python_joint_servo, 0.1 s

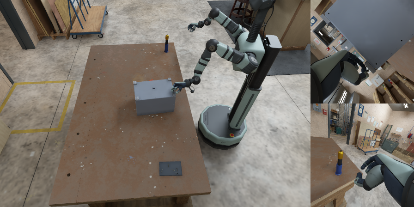R joints 120 5 -67 106 -65 35 32, 523 -480 260, 52 27 -81, 68 -71 20, 5, tips 14 26 91, 15 52 92, 5 36 62, -8 34 55. L joints 117 -6 -7 109 50 53 -26, 577 389 207, 40 89 -21, -90 42 6, 0, tips 15 -33 90, 16 -44 91, 6 -37 58, -9 -34 52. Torso joints 733. Base. Camera 523 1437 1251, 12 -65 -75, -98 -18 0
right.servo_j([2.102, 0.091, -1.176, 1.844, -1.141, 0.618, 0.561])
right.gripper.move(0.005)
right.move_thumb(0.014, 0.026, 0.091)
right.move_index(0.015, 0.052, 0.092)
right.move_middle(0.005, 0.036, 0.062)
right.move_ring(-0.008, 0.034, 0.055)
left.servo_j([2.041, -0.106, -0.116, 1.901, 0.864, 0.930, -0.458])
left.gripper.move(0.000)
left.move_thumb(0.015, -0.033, 0.090)
left.move_index(0.016, -0.044, 0.091)
left.move_middle(0.006, -0.037, 0.058)
left.move_ring(-0.009, -0.034, 0.052)
torso.move(0.733)
base.move(0.000, 0.000, 0.000)

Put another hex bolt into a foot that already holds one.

right.servo_j([2.101, 0.092, -1.174, 1.843, -1.140, 0.621, 0.561])
right.move_thumb(0.015, 0.027, 0.091)
right.move_middle(0.005, 0.036, 0.063)
left.servo_j([2.035, -0.104, -0.118, 1.896, 0.863, 0.932, -0.459])
left.move_thumb(0.015, -0.034, 0.090)
left.move_index(0.016, -0.042, 0.090)
left.move_middle(0.006, -0.037, 0.057)
